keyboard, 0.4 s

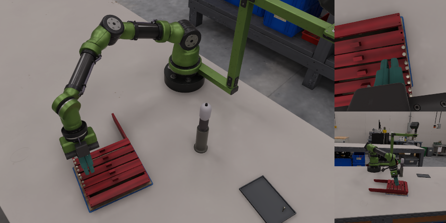R -238 828 546, 13 96 -25, -89 0 -46, 5. Camera 910, 0 73 68, 100 0 0

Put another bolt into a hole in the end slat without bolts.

> r1 s45 x5
